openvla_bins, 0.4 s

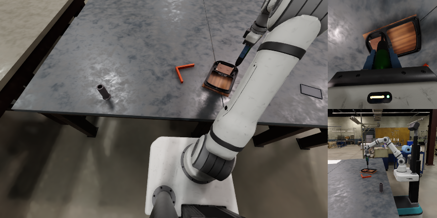R 430 -299 701, 1 48 88, -69 64 -35, 31. Base. Camera 657, 0 -48 -88

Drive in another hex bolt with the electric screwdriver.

117 117 133 110 142 120 1 128 128 128
